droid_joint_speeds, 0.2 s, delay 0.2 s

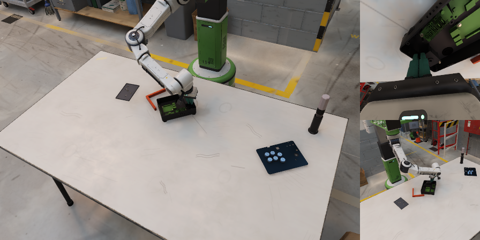R joints 18 73 -110 87 -91 78 58, 670 216 823, -29 -6 -95, 20 -98 0, 6. Torso joints 462. Base. Camera 1657 813 1897, -57 -39 -73, -49 87 -9

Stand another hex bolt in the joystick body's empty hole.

[0.02, 0.01, 0.06, 0.06, -0.01, 0.07, 0.03, 0.96, -0.021, 0.000, 0.000, 0.00]
